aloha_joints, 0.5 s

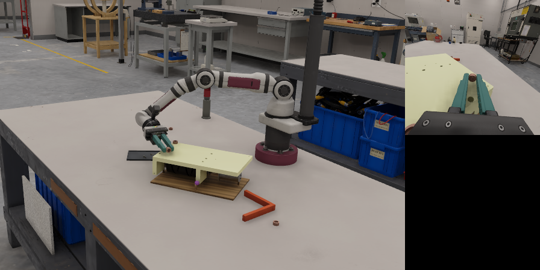R joints 33 78 53 23 125 0, 486 -50 116, 16 97 -17, 99 -16 1, 18. Camera 1306 1280 699, -56 -77 -32, -81 58 4
[0.573, 1.368, 0.924, 0.404, 2.173, 0.005, 0.22]

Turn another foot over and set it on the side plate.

[0.572, 1.389, 0.908, 0.404, 2.174, 0.002, 0.00]
